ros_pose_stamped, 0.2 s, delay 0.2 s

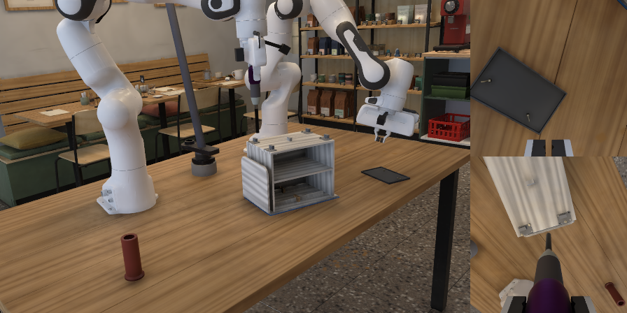R 400 -103 1177, 1 2 -100, 81 -58 0, 36. L 541 387 893, -11 -30 -95, -94 -26 20, 5. Camera 1324 -1063 1343, -70 65 -30, 69 72 -6
right_pose: {position: {x: 0.4002, y: -0.1026, z: 1.1770}, orientation: {x: -0.890, y: -0.456, z: -0.008, w: 0.006}}
right_gripper: {position: 0.0365}
left_pose: {position: {x: 0.5412, y: 0.3872, z: 0.8926}, orientation: {x: 0.793, y: -0.587, z: 0.045, w: 0.158}}
left_gripper: {position: 0.0049}

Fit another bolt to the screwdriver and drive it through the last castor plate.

right_pose: {position: {x: 0.4004, y: -0.1181, z: 1.1770}, orientation: {x: -0.890, y: -0.455, z: -0.006, w: 0.003}}
right_gripper: {position: 0.0267}
left_pose: {position: {x: 0.5453, y: 0.4200, z: 0.8165}, orientation: {x: 0.851, y: -0.526, z: -0.001, w: 0.004}}
left_gripper: {position: 0.0075}
